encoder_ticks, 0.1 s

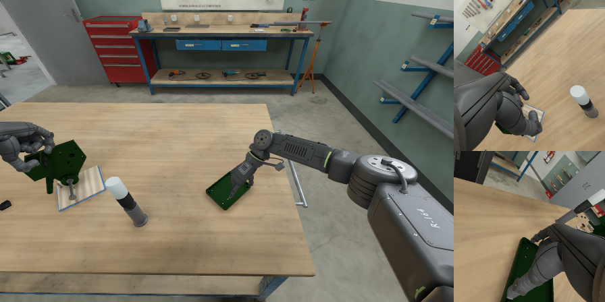R joints 74 24 -93 67 120 -72 -91, 503 -50 59, -2 3 -100, -57 82 3, 58, tips 12 -9 104, 13 87 104, 5 37 62, -8 34 55, -18 32 50. L joints 33 123 -24 129 103 -49 28, 387 384 339, 0 0 -100, -100 0 0, 12, tips 14 -23 90, 14 -58 91, 5 -37 62, -8 -34 56, -18 -33 50. Torso joints 693. Base. Camera 135 2 607, 72 0 -69, 0 -100 0
2891,2318,988,2812,3416,1228,1011,58,12,-9,104,13,87,104,5,37,62,-8,34,55,-18,32,50,2426,3444,1769,3513,3217,1491,2363,12,14,-23,90,14,-58,91,5,-37,62,-8,-34,56,-18,-33,50,693,0,0,2048

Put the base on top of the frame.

2891,2318,988,2812,3416,1228,1011,58,12,-9,104,14,88,105,5,36,63,-8,34,55,-17,32,51,2426,3444,1769,3513,3217,1491,2363,10,14,-25,88,16,-48,87,5,-37,60,-8,-34,54,-18,-33,49,693,0,0,2048
